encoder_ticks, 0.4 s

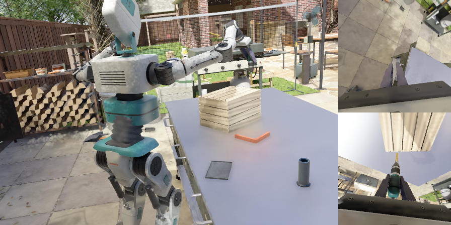R joints 104 44 -80 58 -115 86 -139, 680 -462 1125, 49 -28 -82, 49 87 0, 34. L joints 69 67 -40 117 -109 103 108, 489 372 1068, 48 10 -87, 83 -35 43, 12. Torso joints 343. Base. Camera -1069 -991 1380, 79 54 -29, 53 -84 -11
3230,2547,1138,2711,737,3029,462,34,2836,2816,1597,3376,812,3225,3282,12,343,0,0,2048

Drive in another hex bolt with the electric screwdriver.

3229,2542,1143,2706,747,3025,446,0,2835,2817,1598,3377,813,3224,3283,12,343,0,0,2048
